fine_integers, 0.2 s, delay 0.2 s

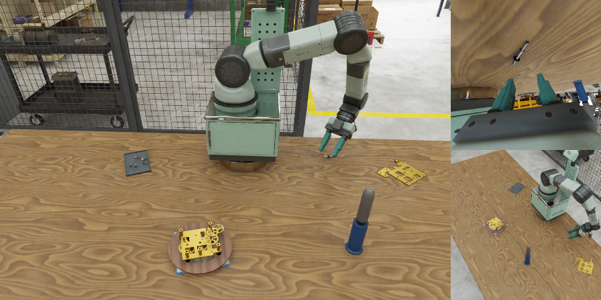R 7 321 51, 56 -43 -71, 60 80 -1, 46. Camera 1105 63 806, -82 -10 -57, -10 99 -3
679,32098,5130,7553,22574,-3211,4606

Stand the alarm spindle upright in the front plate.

522,31953,5000,8402,23110,-2777,4606
